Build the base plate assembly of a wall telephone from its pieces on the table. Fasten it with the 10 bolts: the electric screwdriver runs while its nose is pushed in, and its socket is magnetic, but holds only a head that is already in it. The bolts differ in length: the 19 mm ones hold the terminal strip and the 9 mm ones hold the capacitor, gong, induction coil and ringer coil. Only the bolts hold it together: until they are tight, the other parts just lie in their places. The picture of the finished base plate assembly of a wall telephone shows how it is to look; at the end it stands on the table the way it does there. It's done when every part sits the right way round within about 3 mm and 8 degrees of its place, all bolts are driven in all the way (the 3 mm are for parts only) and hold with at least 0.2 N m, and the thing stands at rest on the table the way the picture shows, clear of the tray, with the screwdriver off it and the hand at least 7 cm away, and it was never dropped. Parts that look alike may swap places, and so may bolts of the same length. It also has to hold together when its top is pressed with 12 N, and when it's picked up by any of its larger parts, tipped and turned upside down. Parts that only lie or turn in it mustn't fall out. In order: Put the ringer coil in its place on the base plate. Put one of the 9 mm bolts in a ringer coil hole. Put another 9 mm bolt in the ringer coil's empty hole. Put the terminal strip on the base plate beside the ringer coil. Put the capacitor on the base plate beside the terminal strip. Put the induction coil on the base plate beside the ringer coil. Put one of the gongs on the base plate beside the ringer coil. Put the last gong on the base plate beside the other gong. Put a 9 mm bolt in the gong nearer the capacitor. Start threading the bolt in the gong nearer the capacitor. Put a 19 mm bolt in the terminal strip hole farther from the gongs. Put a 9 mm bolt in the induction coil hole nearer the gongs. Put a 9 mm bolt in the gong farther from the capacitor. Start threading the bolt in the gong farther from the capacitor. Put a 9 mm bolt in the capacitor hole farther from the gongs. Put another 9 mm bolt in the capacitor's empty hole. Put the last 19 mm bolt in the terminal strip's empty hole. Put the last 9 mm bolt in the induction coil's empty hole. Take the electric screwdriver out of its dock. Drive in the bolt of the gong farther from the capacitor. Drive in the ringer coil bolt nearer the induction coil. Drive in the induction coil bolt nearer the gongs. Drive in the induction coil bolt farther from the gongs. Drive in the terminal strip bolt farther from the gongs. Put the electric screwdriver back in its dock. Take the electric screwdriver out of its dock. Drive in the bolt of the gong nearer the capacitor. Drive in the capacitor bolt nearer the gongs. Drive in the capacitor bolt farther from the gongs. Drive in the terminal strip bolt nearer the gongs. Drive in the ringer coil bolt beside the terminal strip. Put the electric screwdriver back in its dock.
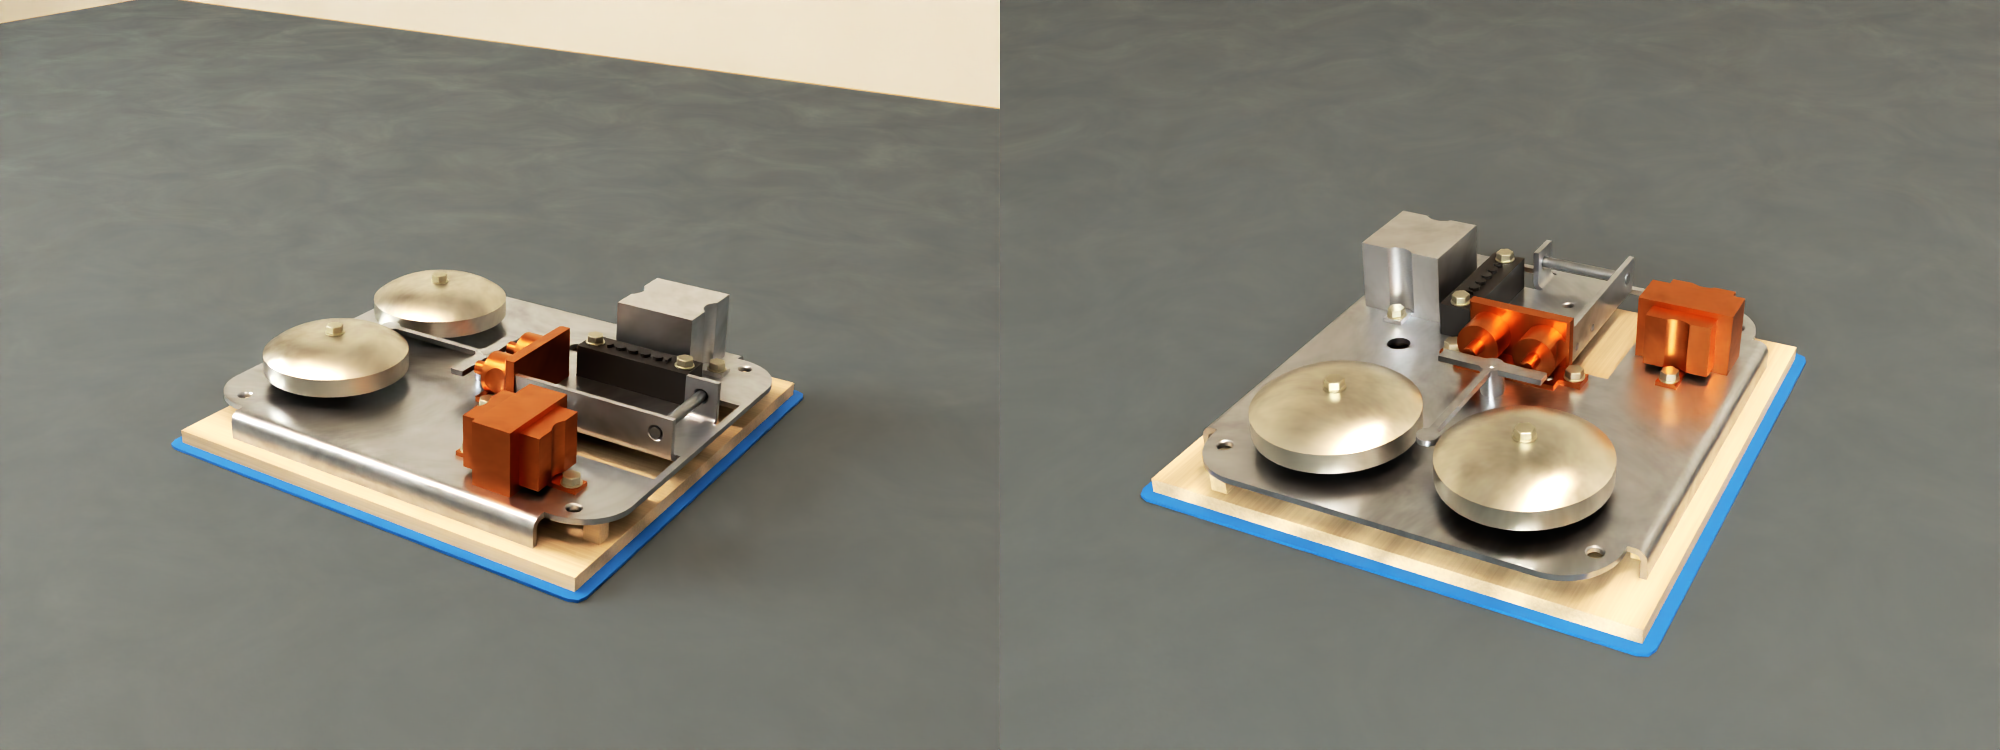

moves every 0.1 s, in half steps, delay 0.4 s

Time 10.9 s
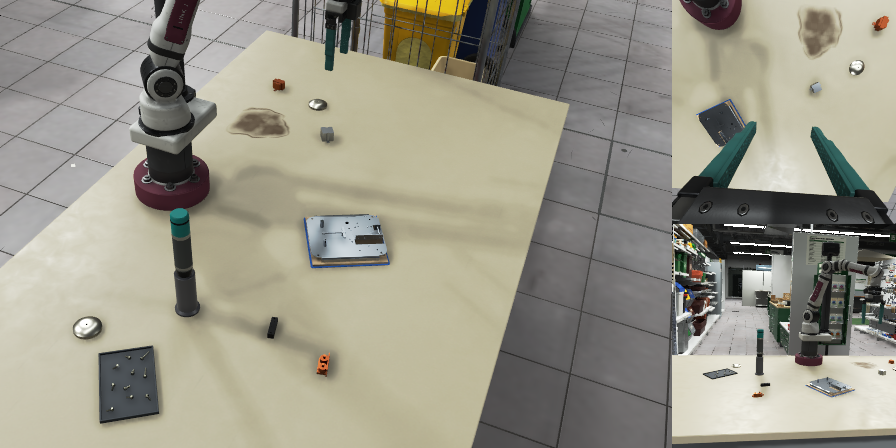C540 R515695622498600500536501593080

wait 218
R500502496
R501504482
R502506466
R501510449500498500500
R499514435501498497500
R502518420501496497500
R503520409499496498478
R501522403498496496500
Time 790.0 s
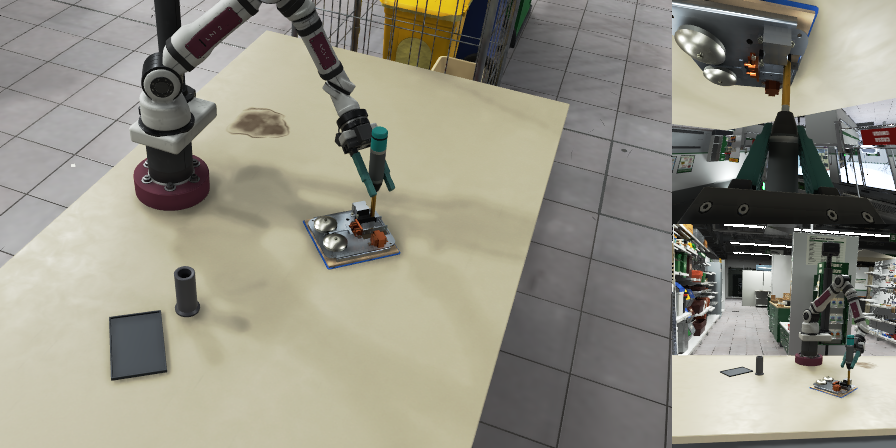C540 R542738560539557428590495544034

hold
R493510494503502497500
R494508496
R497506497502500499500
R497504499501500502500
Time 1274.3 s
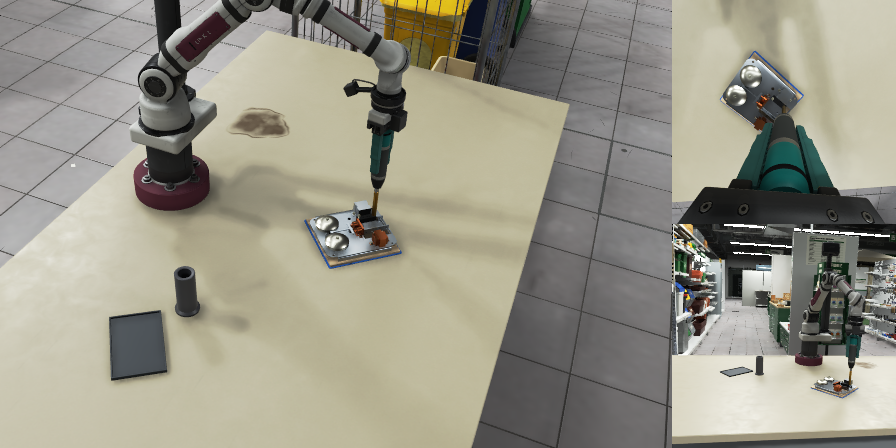C540 R540728569499600498554502584033

hold
hold
hold
hold
hold
hold
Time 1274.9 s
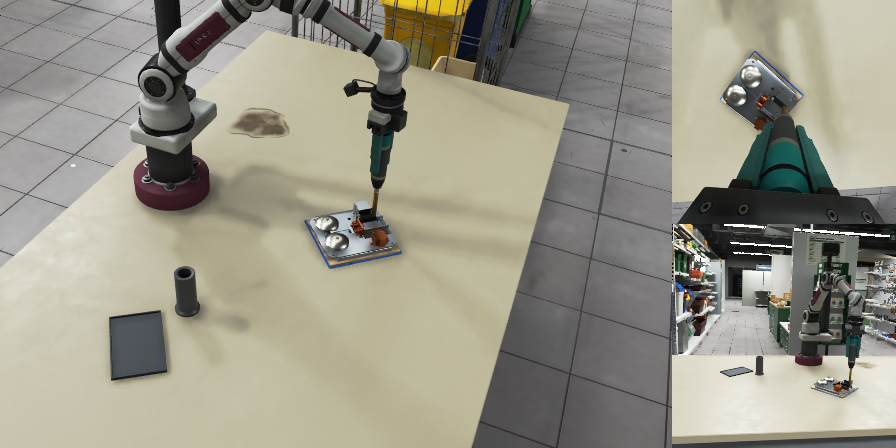C540 R540728569499600498554502584033

hold
R500500500500492500500
R500500500500480500500
R500500500500474500500
R500500500500470500500
R500500500500470500500
R500500500498470501500
R500500500498470501500
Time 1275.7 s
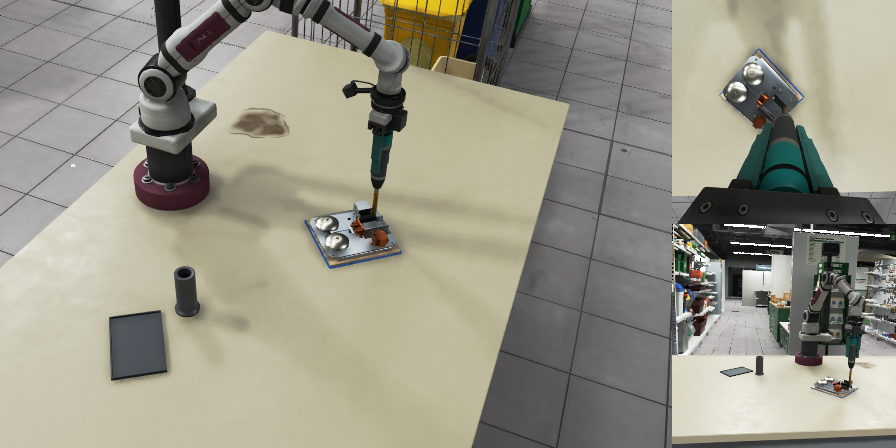C540 R540728569500600498546502589033

R500500500500470500500
R499500498500470500500
R500500500498470501500
R502500499498470501500
R502500499500470500500
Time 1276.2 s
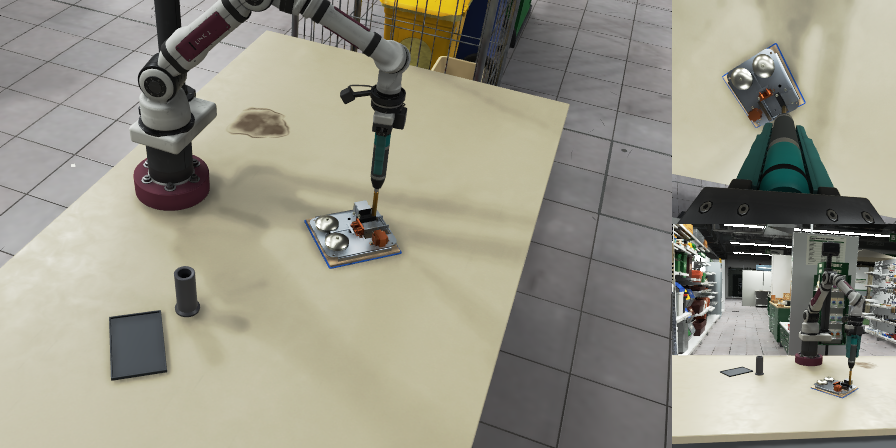C540 R540728569500600498518502598033

R500500500500470500500
R500500500497470499500
R500500500498470501500
R502500499500470500500
R500500500500470500500
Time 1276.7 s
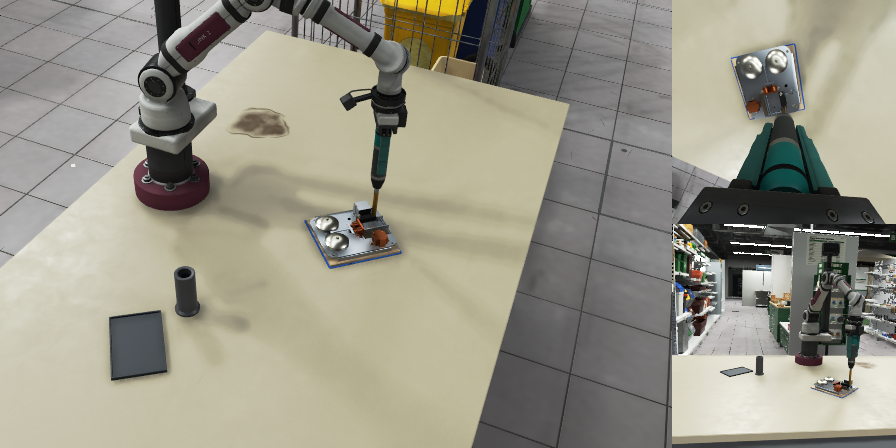C540 R540728569500600498489502599033

R500500500498470501500
R500500500498478501500
R500500500499490498500
hold
hold
